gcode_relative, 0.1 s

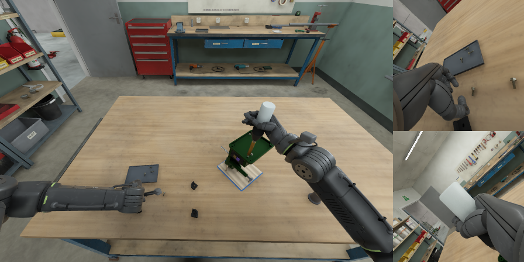R 504 -153 375, 34 94 2, 94 -34 9, 0, tips 15 44 98, 17 47 105, 4 35 100, -11 44 104, -24 55 93. L 419 232 27, 0 0 -100, -88 -48 0, 12, tips 15 -22 90, 15 -57 91, 5 -37 62, -9 -34 55, -18 -33 50. Base. Camera 136 0 672, 72 0 -69, 0 -100 0

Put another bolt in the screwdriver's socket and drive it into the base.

T2 G91 G1 X1.0 Y-1.1 Z-1.6 A0.0 B0.1 C1.0 S11.7
